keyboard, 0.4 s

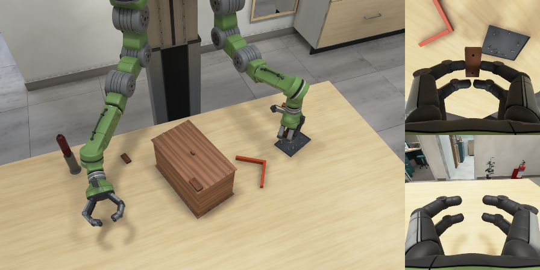R -309 1061 518, 33 26 -91, -94 1 -34, 33, tips 18 -25 131, 18 24 130, -18 25 131, -18 -24 130. L 359 1076 905, 9 99 -6, 58 0 81, 19, tips 18 18 131, 18 -18 130, -18 -10 127, -18 9 127. Base. Camera 1988, 0 76 65, 100 0 0

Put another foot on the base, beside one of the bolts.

R> x1 L> a70 r21 s55 e4 x15
